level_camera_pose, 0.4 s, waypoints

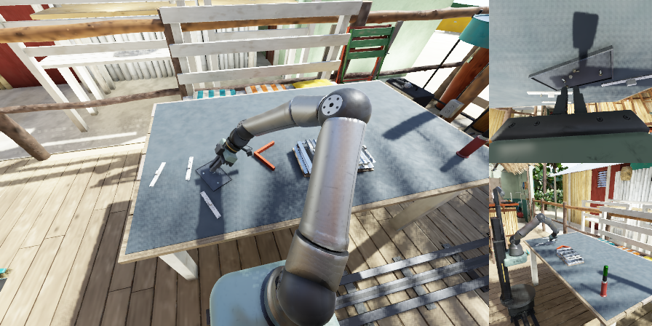R -135 589 507, -64 73 -21, 32 0 -95, 10. Base. Camera 629, 0 74 67, 100 0 0
R466647377436573479532500405010 B500500500

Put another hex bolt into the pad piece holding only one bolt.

R468652376427564476531499405010
